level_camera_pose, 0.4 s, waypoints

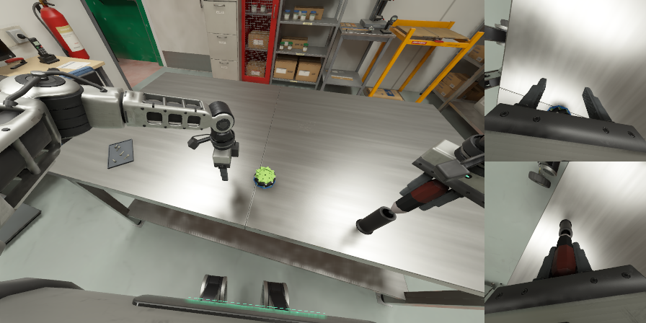R 384 323 167, 0 100 0, -51 0 86, 30. L -55 447 344, 0 100 0, 6 0 100, 70. Base. Head 5 50. Camera 518, 0 77 64, 100 0 0
R596581292500600500449500586030 L486612336500600500506500600070 B500500500 E500500

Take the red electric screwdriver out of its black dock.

R596564292500600500449500586020
